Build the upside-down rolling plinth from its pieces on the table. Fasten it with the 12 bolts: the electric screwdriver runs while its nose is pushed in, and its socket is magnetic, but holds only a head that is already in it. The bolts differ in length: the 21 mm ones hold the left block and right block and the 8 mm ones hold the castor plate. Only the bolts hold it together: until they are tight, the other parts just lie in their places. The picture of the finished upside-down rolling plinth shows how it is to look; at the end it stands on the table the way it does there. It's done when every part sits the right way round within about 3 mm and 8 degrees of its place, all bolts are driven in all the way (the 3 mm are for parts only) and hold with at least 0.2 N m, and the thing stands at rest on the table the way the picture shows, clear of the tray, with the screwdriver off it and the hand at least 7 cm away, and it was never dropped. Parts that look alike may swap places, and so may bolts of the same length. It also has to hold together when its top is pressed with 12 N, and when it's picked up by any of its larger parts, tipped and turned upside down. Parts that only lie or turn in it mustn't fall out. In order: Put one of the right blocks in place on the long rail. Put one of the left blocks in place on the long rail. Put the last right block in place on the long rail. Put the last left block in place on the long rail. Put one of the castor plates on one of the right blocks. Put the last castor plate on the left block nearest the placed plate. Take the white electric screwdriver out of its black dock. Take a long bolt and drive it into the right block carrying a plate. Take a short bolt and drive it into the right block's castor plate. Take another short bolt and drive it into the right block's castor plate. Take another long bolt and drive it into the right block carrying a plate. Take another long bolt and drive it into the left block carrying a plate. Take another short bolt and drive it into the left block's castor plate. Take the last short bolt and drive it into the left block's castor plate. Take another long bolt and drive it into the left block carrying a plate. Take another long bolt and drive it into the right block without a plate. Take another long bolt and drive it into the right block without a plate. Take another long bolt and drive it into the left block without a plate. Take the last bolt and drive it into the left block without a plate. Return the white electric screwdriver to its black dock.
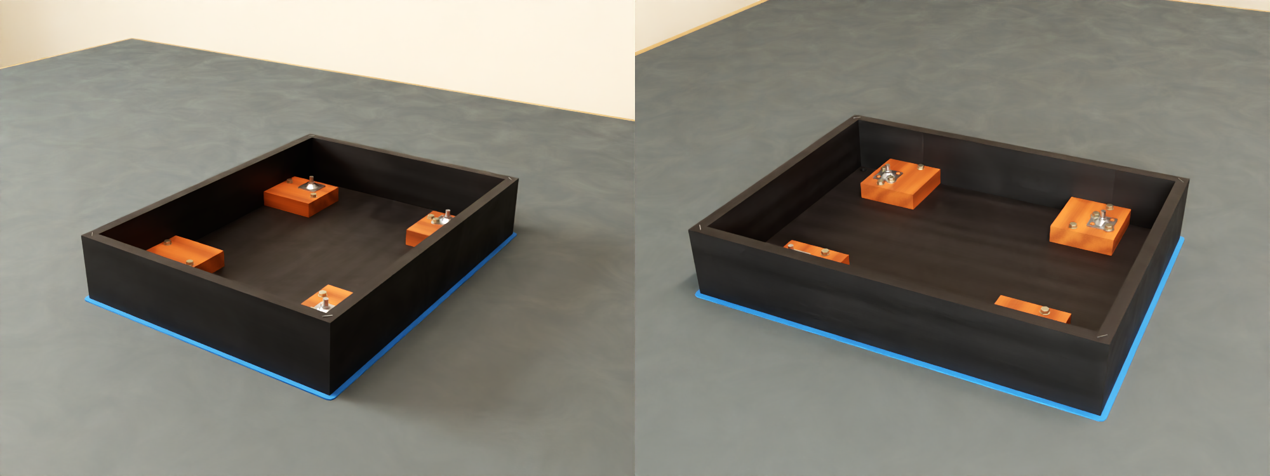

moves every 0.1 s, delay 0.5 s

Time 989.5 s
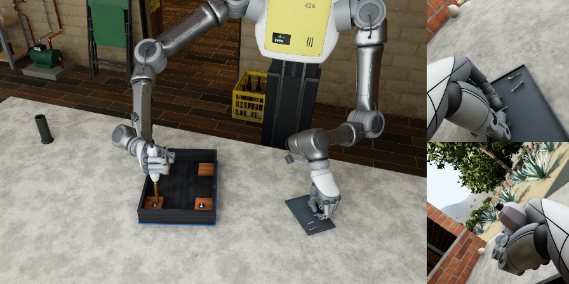C536 R475662452598497480480496402000t523566614i522545569m506544569r489540564e444631564 L583713447495600497459500591000t518461622i519438624m507453580r489457572e640680528

Lt500497499i500502499r500500499
R501503501m500503496 L501502501t501494498i501505498m500500496r500500497
hold
R500503501i500507494 Lt500496499r500500497
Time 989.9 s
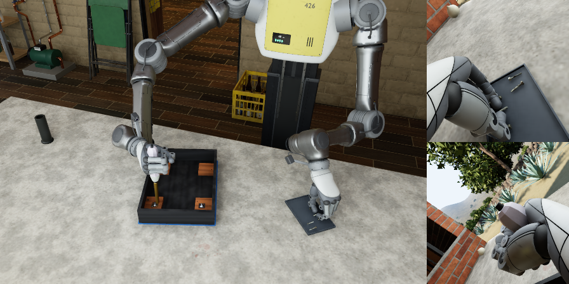C536 R475662452598497480480496402000t523566614i522544569m506544569r489540564e444631564 L583713447495600497459501591000t518461622i519439623m507453580r489457572e640680528

L500501500t500499500i500501500m500500497r500500497
Lm500500497r500500497
Rr499507494 Lt500499500m500500497r500500497
L501502501m500500497r500499497
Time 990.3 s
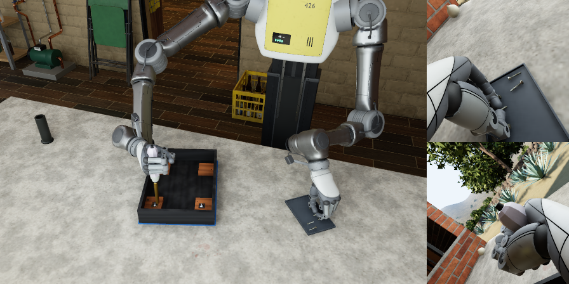C536 R475663452598497480480496402000t523566614i522544569m506543569r489540564e444631564 L583714447495600497459501591000t519457621i520442621m507453578r489457570e640680528

R501503501
Lr500499499
hold
Rm500504497 Lr500499500
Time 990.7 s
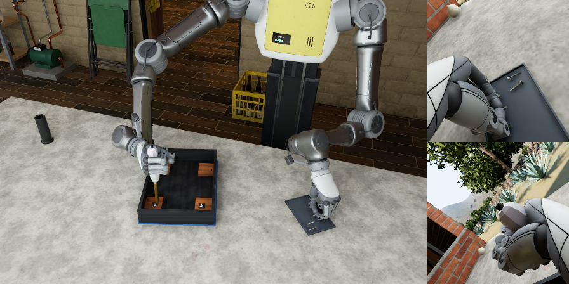C536 R475663452598497480480496402000t523566614i522545569m506543569r489540564e444631564 L583714447495600497459501591000t519456621i520443621m507453573r489457565e640680528

R500503501
hold
hold
R501503501i501506493r500507493
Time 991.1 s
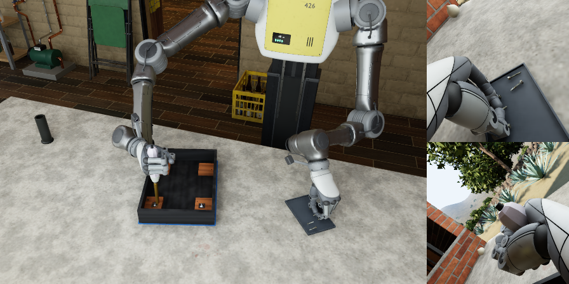C536 R475663452598497480480496402000t523566614i522545569m506543569r489540564e444631564 L583714447495600497459501591000t519456621i520442621m507453571r489455563e640680528

L501497500
L501491500r500500499
Rm500504496 L500485500
L500482501t500499500i500501500m500499499
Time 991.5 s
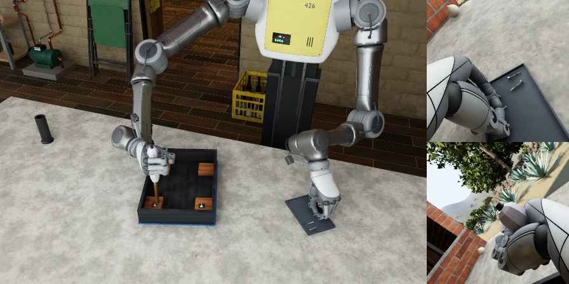C536 R475663452598497481480496402000t523566614i522545569m506544569r489540564e444631563 L583714447495600497459501591000t519456621i520442621m507453571r489455563e640680528

L500487501
L500494500
Rr499507493 Lt500498500
hold
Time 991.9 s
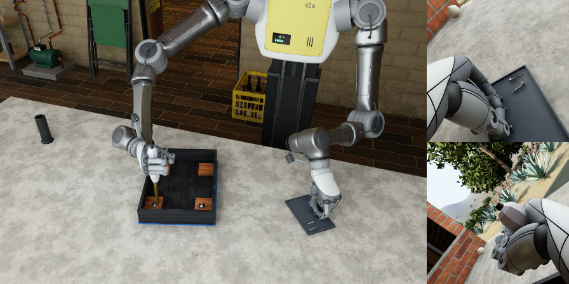C536 R475663452598498480480496402000t523566614i522544569m506544569r490540564e444631564 L583710447495600497459500591000t519456621i520443622m507453571r489455563e640680528

Li500502500
hold
Lt500498499
Lt500497499i500503499
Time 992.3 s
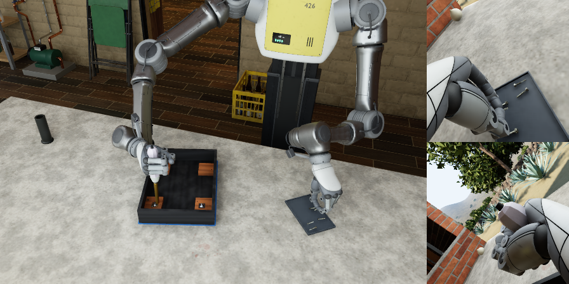C536 R475663452598498480480496402000t523566614i522544569m506544569r490540564e444631564 L583707447495600497459500591000t519456621i520443622m507452570r489455563e640680527

Lt500497499
Lt500497499
hold
Lt500496499
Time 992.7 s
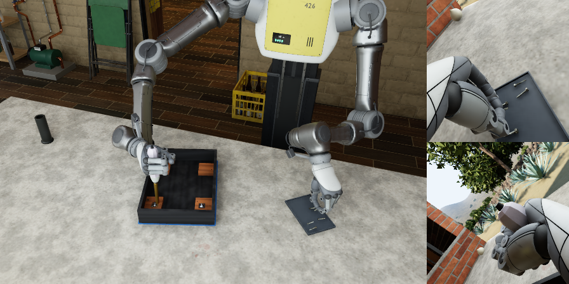C536 R475663452598498480480496402000t523566614i522544569m506544569r490540564e444631564 L583707447495600497459500591000t519455622i520443623m507452570r489455563e640680527

Lt500496499
Lt500496499
Lt500497498
Lt500497498i501504498
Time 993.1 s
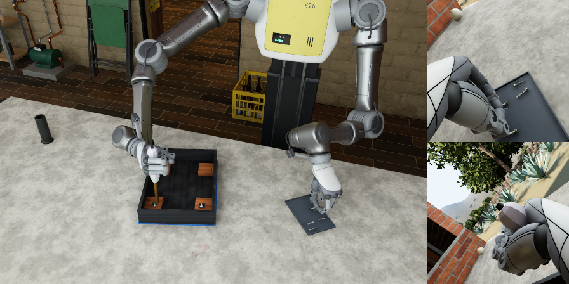C536 R475663452598498480480496402000t523566614i522544569m506544569r490540564e444631564 L583707447495600497459500591000t519455622i520443623m507452570r489455563e640680527

Lt500497498
Rr499507493 Lt500496499
Lt500496499i500503499
Lt500496499
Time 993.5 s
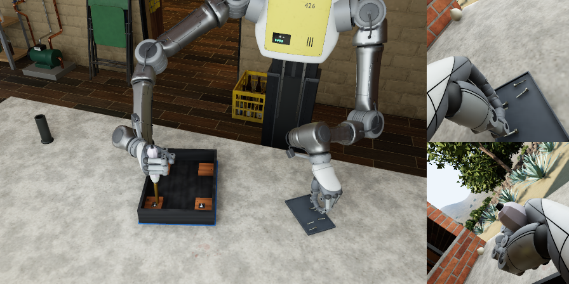C536 R475663452598498480480496402000t523566614i522544569m506544569r490540564e444631564 L583707447495600497459500591000t519455622i520443623m507452570r489455563e640680527

Lt500497498
Lt500497498
Lt500497498
Lt500496498
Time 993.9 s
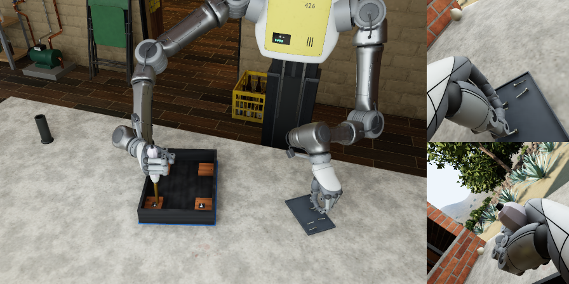C536 R475663452598498480480496402000t523566614i522544569m506544569r489540564e444631564 L583707447495600497459500591000t519455622i520443623m507452570r489455563e640680527

Lt500496498
Lt500496498
Lt500496498
Lt500496498
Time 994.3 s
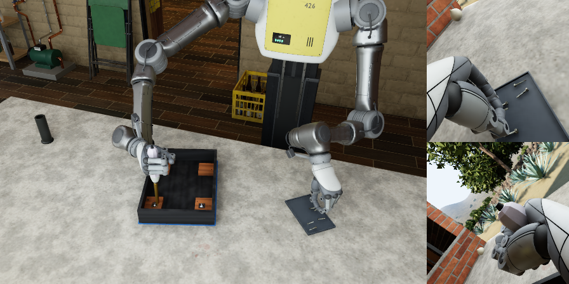C536 R475663452598498480480496402000t523566614i522544569m506544569r489540564e444631564 L583707447495600497459500591000t519456622i520444623m507452570r489455563e640680527

Ri500507494 Lt500496498
Lt500496498
Lt500496498
Lt500496498
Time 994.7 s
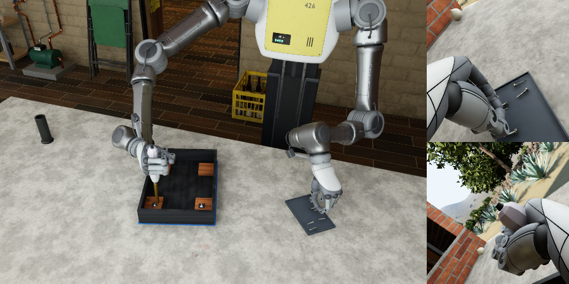C536 R475663452598498480480496402000t523566614i522544569m506544569r489540564e444631564 L583707447495600497459500591000t519456622i520444623m507452570r489455563e640680527

Lt500496498
Lt500496498
Lt500496498
Lt500496498
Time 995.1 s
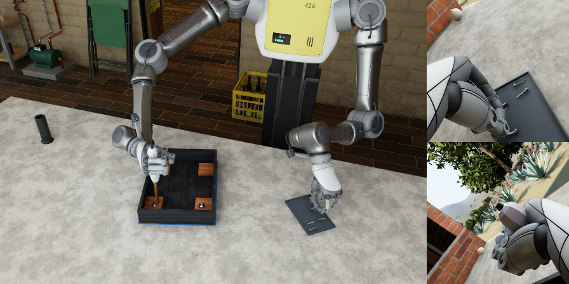C536 R475663452598498480480496402000t523566614i522545569m506544569r489540564e444631564 L583707447495600497459500591000t519456622i520444623m507452570r489455563e640680527

Lt500496498
Lt500496498
Ri501506493 Lt500496498
Lt500496498
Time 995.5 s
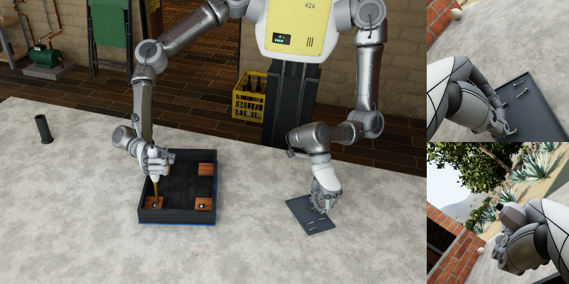C536 R475663452598498480480496402000t523566614i522545569m506544569r489540564e444631564 L583707447495600497459500591000t519456622i520444623m507452570r489455563e640680527

Rm499504495 Lt500496498
Lt500496498
Lt500496498
Rm500504496 Lt500496498
